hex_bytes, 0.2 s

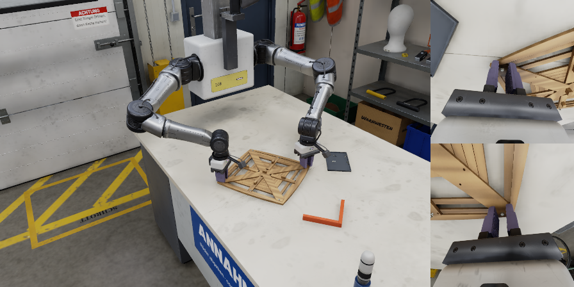R -26 870 1203, 0 100 0, -39 0 -92, 17. L 336 866 1269, 0 100 1, -92 1 -40, 17. Base. Camera 896, -3 51 86, 100 6 0

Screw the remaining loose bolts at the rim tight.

8088007FC800800800D0A8007FD8087F67F4285D1A800800800
